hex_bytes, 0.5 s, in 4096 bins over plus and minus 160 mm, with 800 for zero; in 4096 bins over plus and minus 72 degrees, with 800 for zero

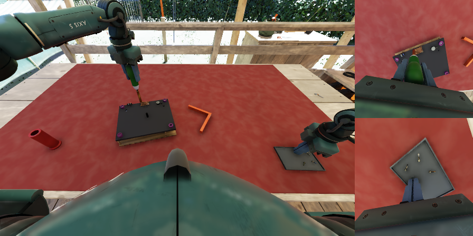R 504 465 212, 0 100 0, -43 0 -90, 2. L -191 278 463, 1 100 1, 93 -1 -36, 35. Base. Head 0 50. Camera 480, 0 77 64, 100 0 0

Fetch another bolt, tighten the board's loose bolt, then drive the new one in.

800800800800800800FFF7FE80189B800800800FDC800800800800800
